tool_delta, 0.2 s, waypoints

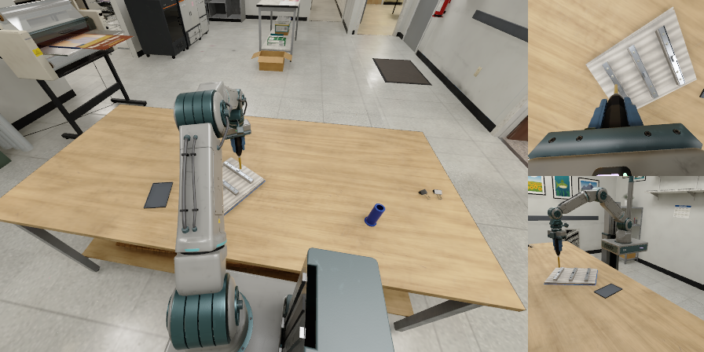R -112 595 728, 0 100 -2, -92 0 -38, 29. Base. Head -80 47. Camera 784, 0 73 69, 100 0 0

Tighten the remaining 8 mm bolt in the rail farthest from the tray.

R529484504500501500490 B500500500
